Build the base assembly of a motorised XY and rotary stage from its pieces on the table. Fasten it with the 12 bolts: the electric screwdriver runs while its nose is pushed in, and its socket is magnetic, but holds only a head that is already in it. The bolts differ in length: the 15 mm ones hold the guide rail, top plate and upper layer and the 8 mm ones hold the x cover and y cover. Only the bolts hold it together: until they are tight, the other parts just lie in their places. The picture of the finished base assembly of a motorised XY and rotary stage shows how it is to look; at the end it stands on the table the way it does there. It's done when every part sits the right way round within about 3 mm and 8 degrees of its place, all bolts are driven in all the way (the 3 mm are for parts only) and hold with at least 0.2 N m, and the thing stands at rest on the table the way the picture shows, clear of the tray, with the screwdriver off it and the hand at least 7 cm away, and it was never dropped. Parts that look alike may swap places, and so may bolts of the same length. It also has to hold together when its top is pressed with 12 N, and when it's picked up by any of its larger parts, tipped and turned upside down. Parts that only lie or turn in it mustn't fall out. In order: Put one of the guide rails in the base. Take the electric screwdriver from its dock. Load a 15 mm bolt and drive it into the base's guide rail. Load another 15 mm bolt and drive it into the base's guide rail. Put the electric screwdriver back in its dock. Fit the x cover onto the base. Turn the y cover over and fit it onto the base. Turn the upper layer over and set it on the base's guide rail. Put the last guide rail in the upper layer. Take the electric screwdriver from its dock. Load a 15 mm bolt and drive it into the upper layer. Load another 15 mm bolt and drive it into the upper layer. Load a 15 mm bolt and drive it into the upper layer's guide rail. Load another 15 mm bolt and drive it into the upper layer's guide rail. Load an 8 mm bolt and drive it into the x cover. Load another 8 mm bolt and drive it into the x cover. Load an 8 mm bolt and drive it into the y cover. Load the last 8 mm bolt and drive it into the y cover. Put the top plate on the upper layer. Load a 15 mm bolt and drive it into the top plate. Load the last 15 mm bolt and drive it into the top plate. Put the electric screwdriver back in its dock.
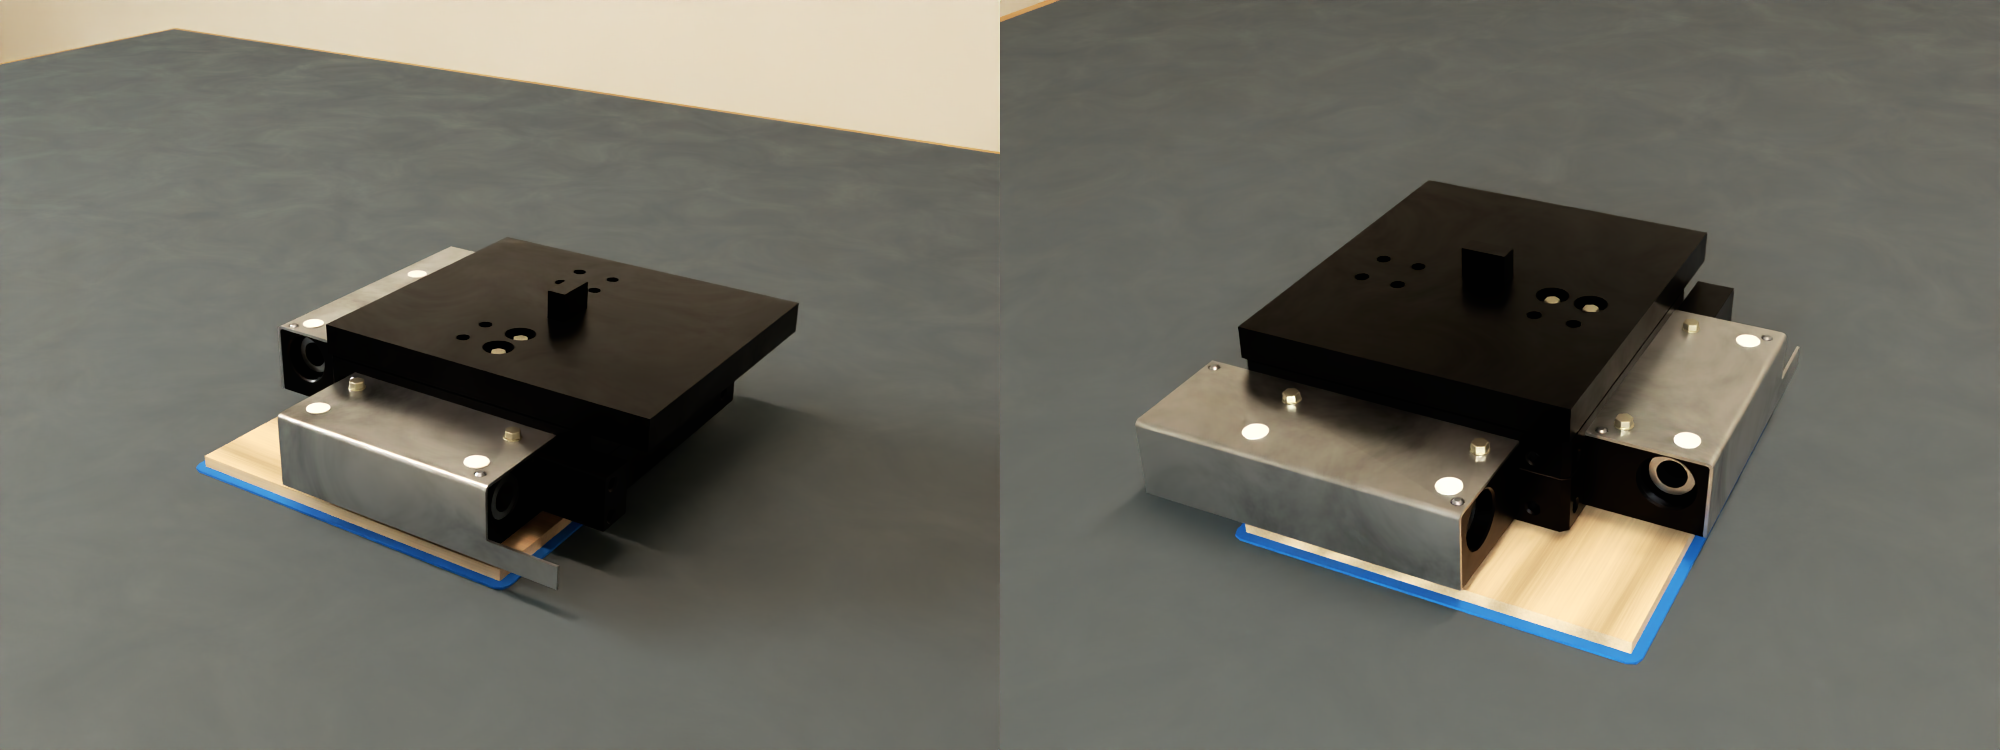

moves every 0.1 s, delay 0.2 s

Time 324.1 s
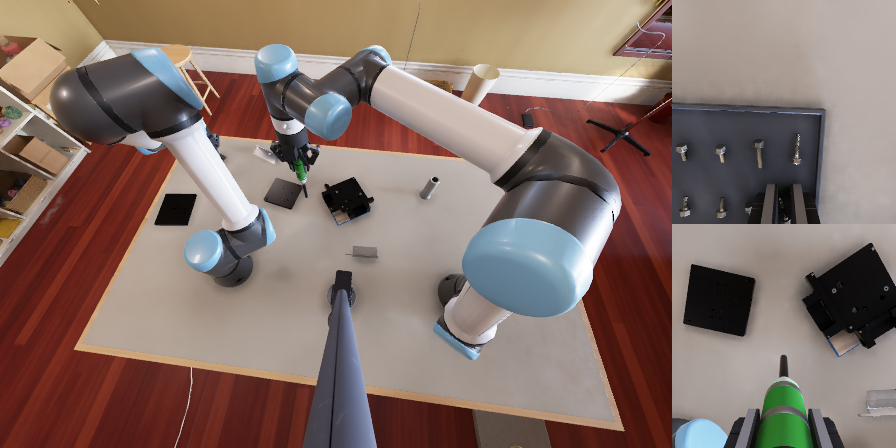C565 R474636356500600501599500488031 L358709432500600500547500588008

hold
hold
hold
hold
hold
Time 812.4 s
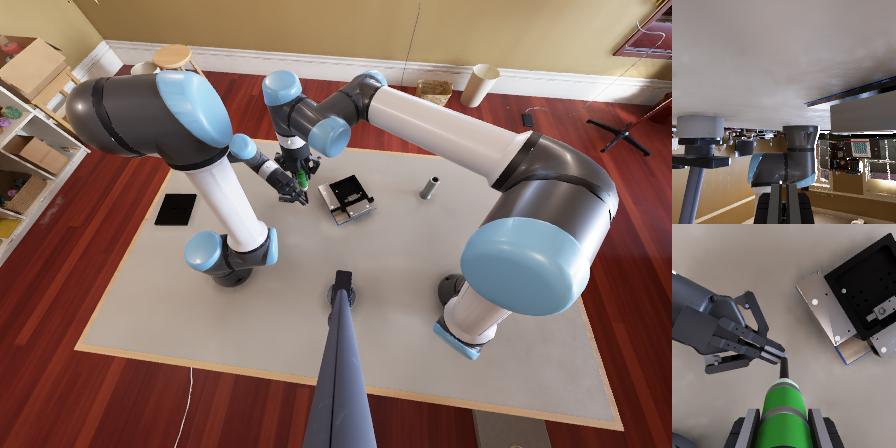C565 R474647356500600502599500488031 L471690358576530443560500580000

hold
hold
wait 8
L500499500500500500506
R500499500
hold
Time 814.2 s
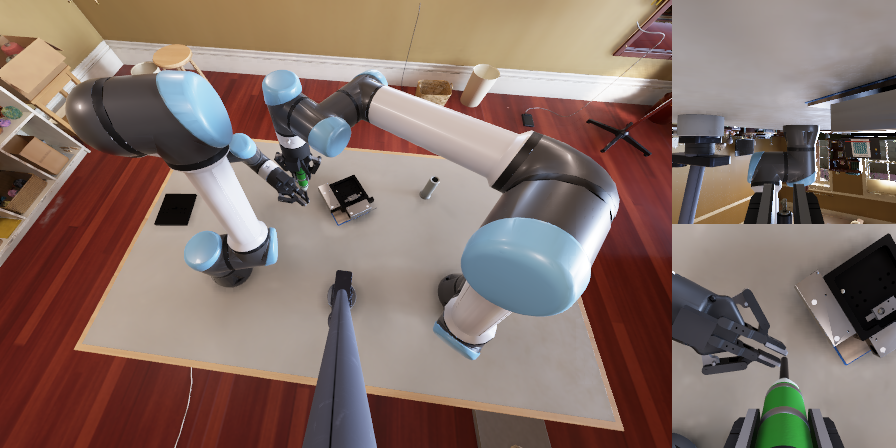C565 R474647357500600502599500488031 L471690358576530443560500580012

R500489500
R500494500
hold
hold
hold
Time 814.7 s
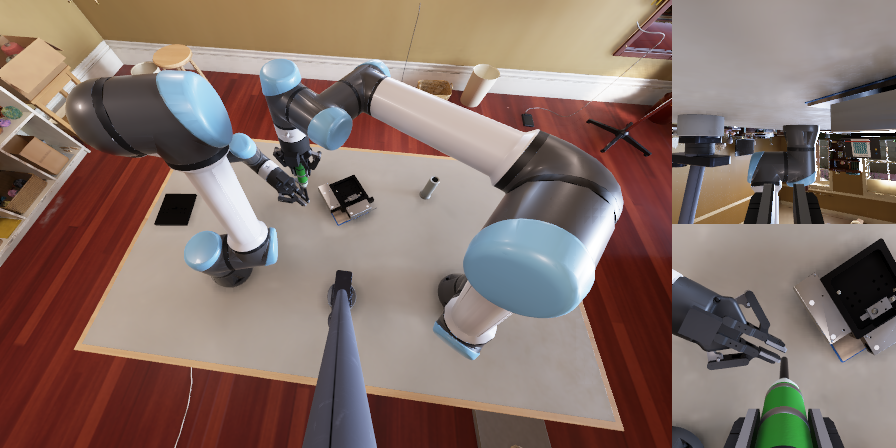C565 R474642356500600502599500488031 L471690359576530443560500580012

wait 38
R502499501
R508498502
R516497503
R528497505
R536501506
R538511507
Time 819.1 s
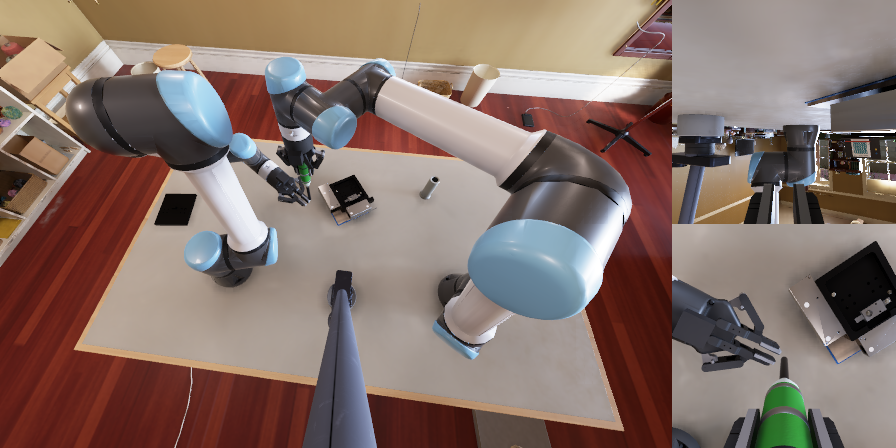C565 R477641357500600503599501488031 L471690359576530443560500580012

R536522506500500499500 L499500501
R533529506 L495499504
R528528506 L488497508501500500497
R517521504 L476497514504500502500
R509515501 L466499520506501504500
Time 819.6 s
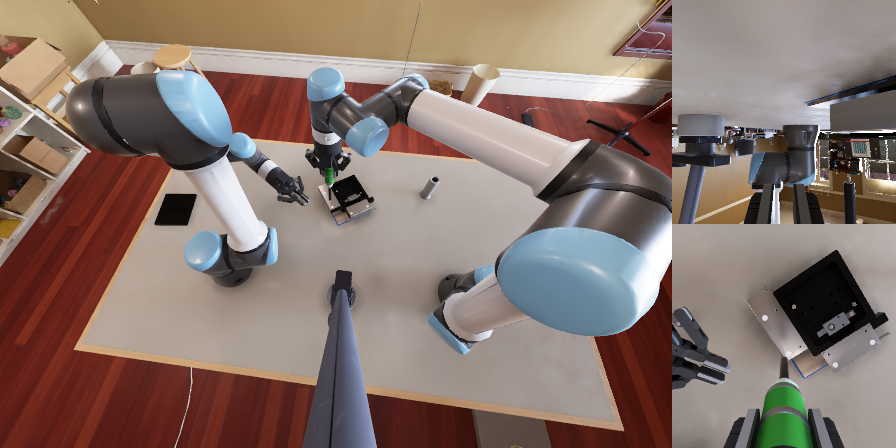C565 R497650361500600502599500488031 L470690359576530443560500580012

R503508500 L458501523508501506500
R501504500 L454503524510501508500
L453505523511501510500
L453506523511501511500
L451506523511500511500
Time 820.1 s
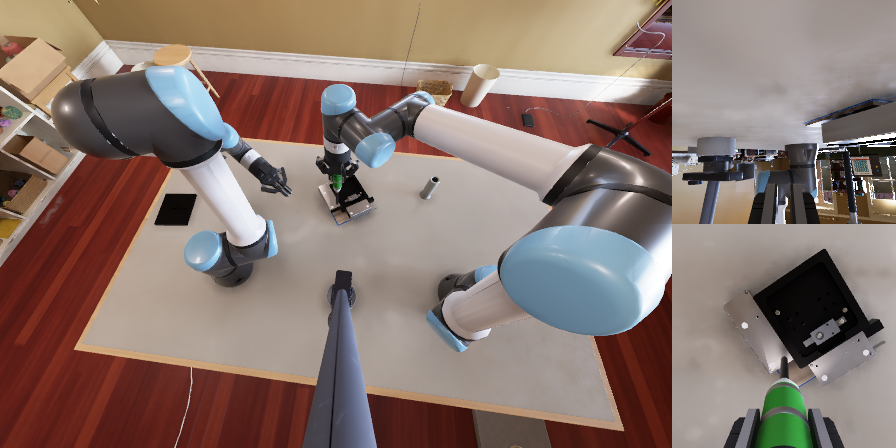C565 R502658362500600502599500488031 L450690370573543447560495580008

L452507523510499511500
L452507524510499512500
L452507524510499513500
L451507524510499514500
L451506524509498514500
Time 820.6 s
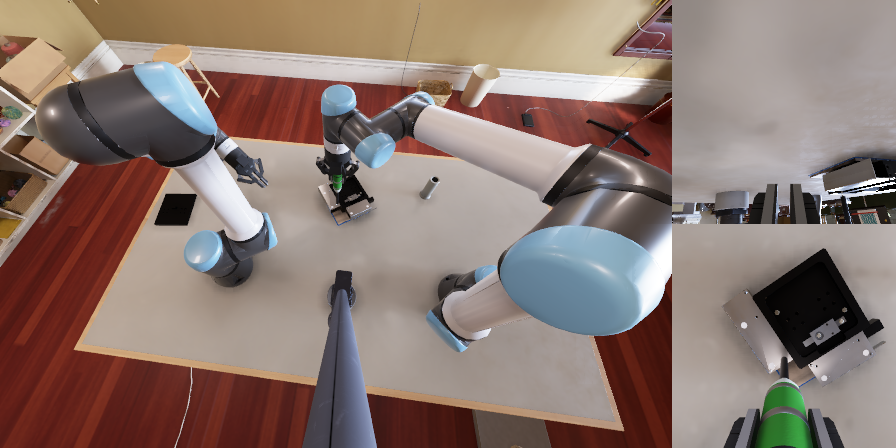C565 R502658362500600502599500488031 L424693382563565459560492579008

L452505525509497514500
L453506525509497514500
L452507525508496515500
L451507524508496516500
L451507523508495516500
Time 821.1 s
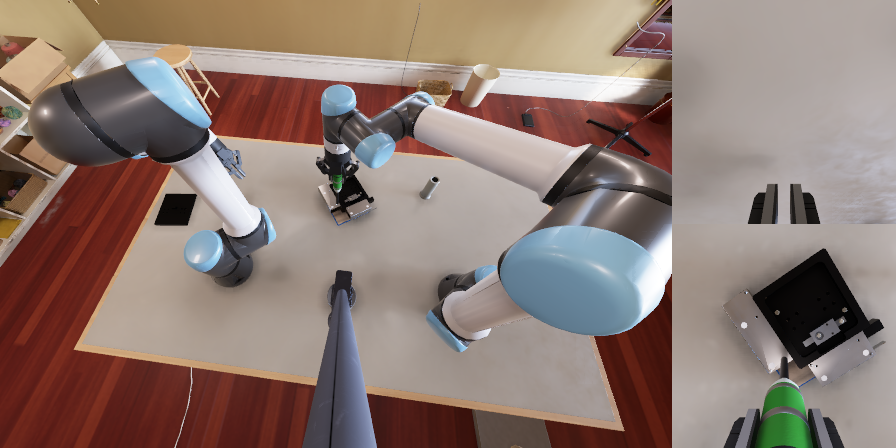C565 R502658362500600502599500488031 L398696396546585474559493581008

L450508524508495516500
L450508524508494516500
L453506524508494516500
L453505524507493516500
L456504523506493515500
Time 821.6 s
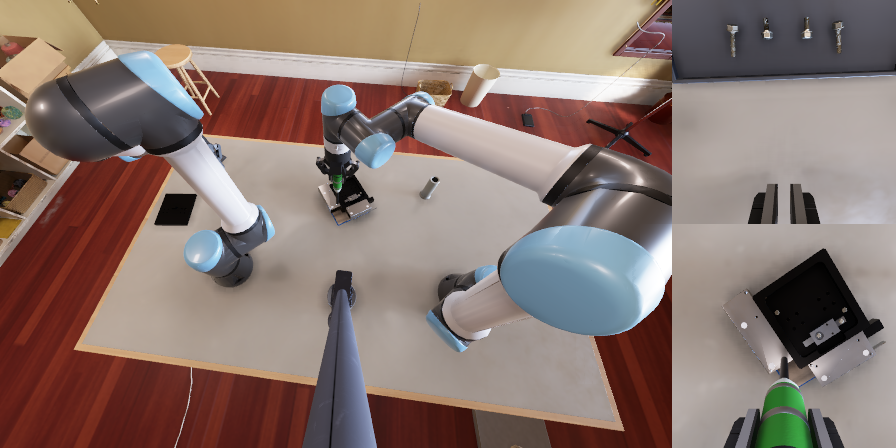C565 R502658362500600502599500488031 L371700408523597490552497585008

L467503517505495512500
L479501511504497508500
L490501506
L497501502
L500500500500500501500
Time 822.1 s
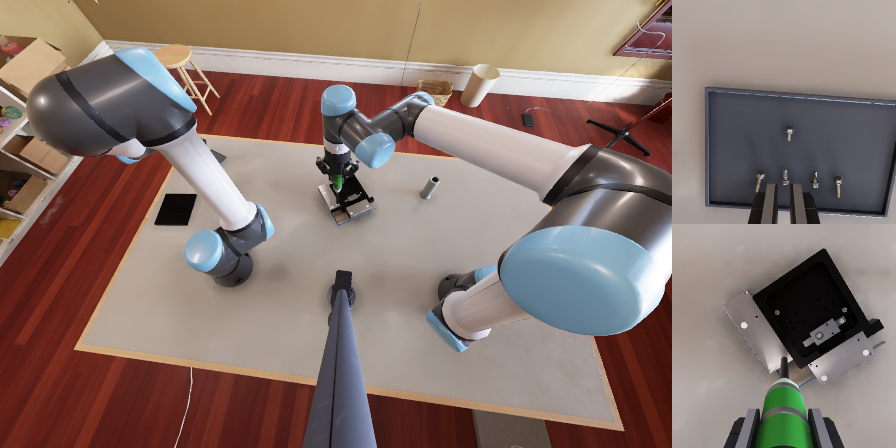C565 R502658362500600502599500488031 L351702418502600500543499590008

hold
hold
hold
hold
hold
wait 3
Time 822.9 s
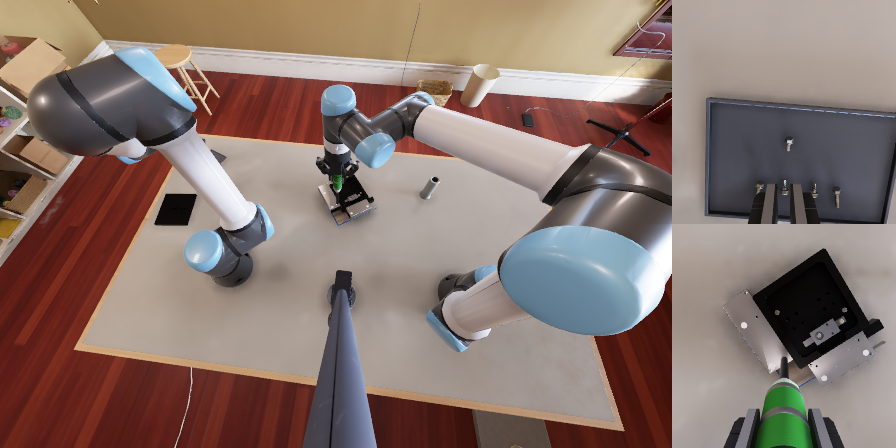C565 R502658362500600502599500488031 L350702419500600500543499590008

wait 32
R500501500
R500503500
R500505500
R500505500
R500505500
R500506500
hold
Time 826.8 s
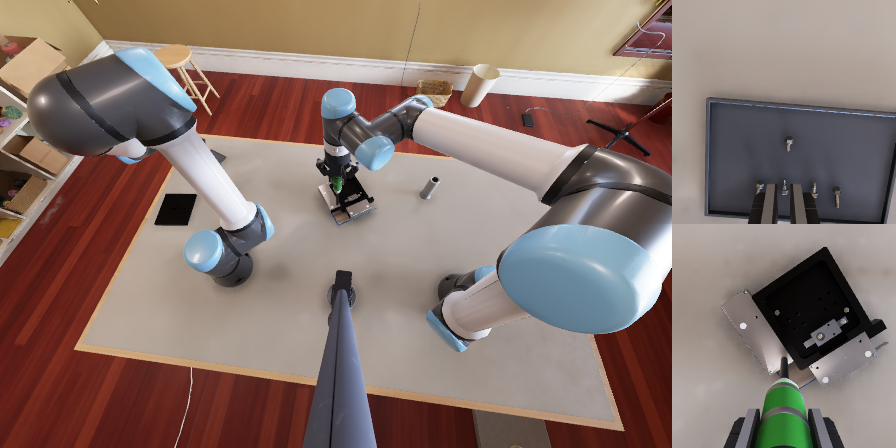C565 R502660362500600503599500488031 L350702419500600500543499590008

hold
hold
R500504500
R500505500
hold
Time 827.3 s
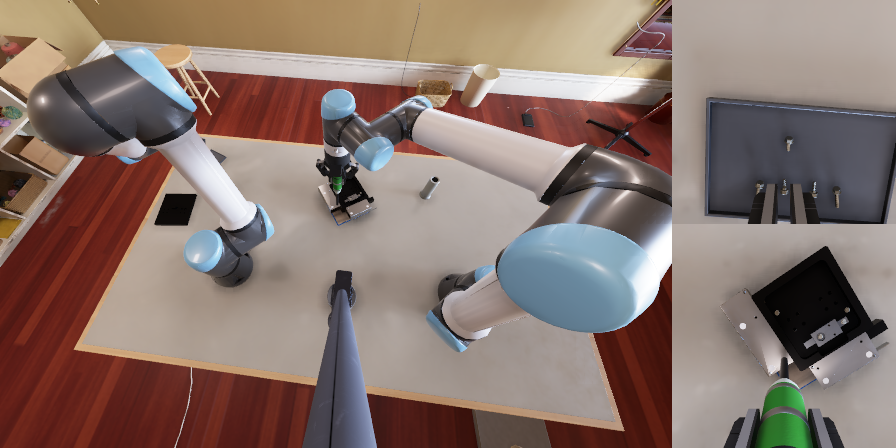C565 R502660362500600502599500488031 L350702419500600500543499590008

hold
R500505500
hold
hold
hold
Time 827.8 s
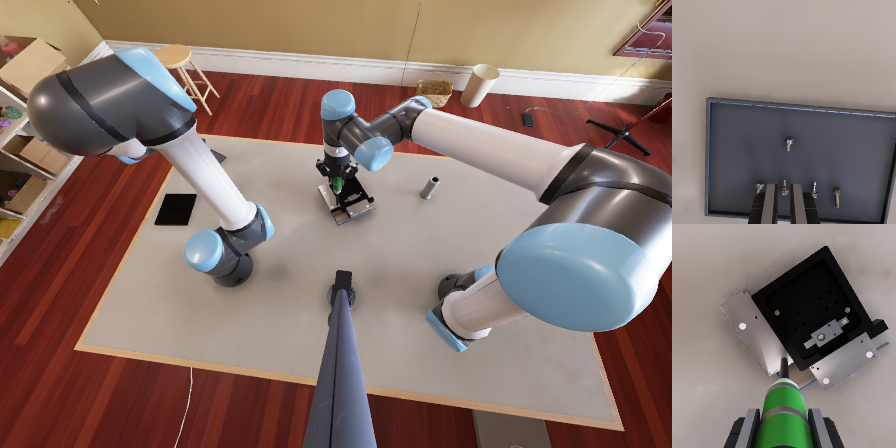C565 R502661362500600502599500488031 L350702419500600500543499590008

R500505500
hold
hold
hold
hold
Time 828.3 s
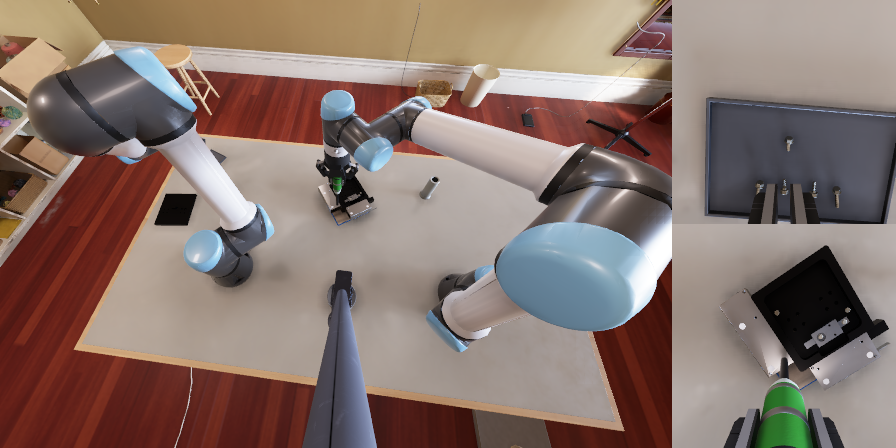C565 R502661362501600502599500488031 L350702419500600500543499590008

hold
hold
R501505500
hold
R500505500
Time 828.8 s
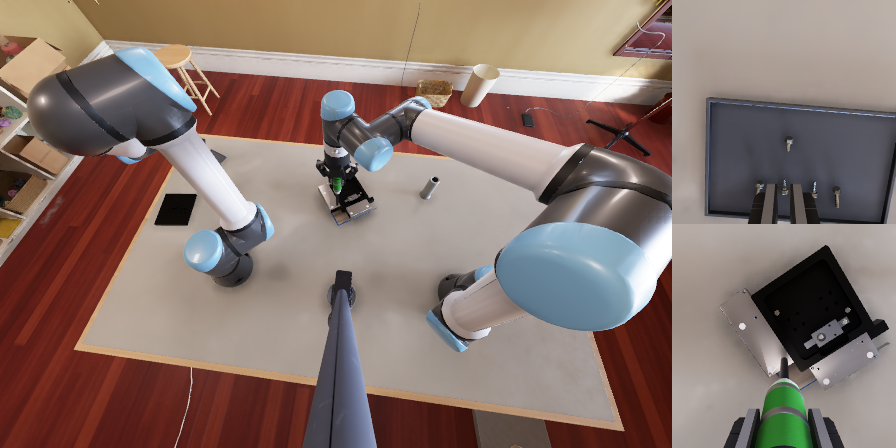C565 R502661362501600502599500488031 L350702419500600500543499590008

hold
R500505500
hold
R500506500
hold
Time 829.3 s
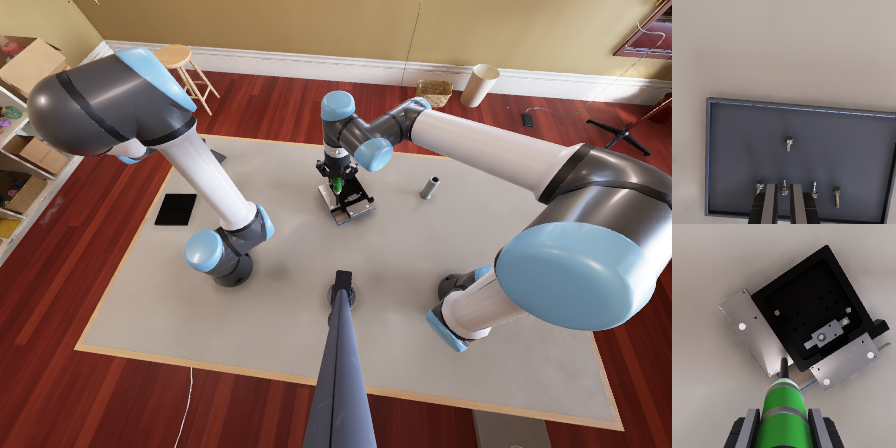C565 R502661362500600502599500488031 L350702419500600500543499590008

hold
hold
R500505500
hold
hold
R501506500
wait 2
R500505499
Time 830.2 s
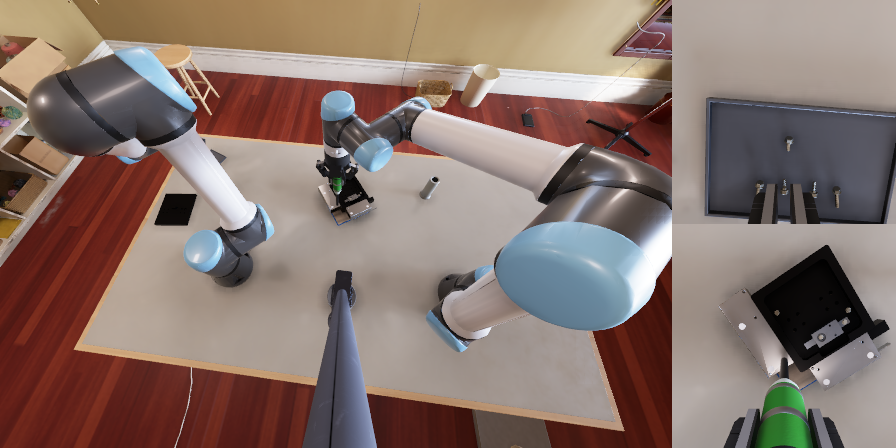C565 R502661362500600502599500488031 L350702419500600500543499590008

hold
hold
hold
R500506500
hold
